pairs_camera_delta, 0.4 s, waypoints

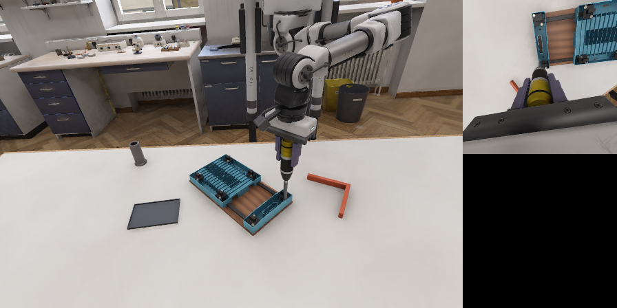R 143 11 632, 7 81 58, -73 -35 59, 33. Base. Camera 573, -8 -81 -58

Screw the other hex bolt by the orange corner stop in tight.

position x=+0 y=+1 z=+1 rotation rx=+0.2 ry=-0.1 rz=+0.1 grip=-10 | base forward=+0 left=+0 turn_left=+0.0
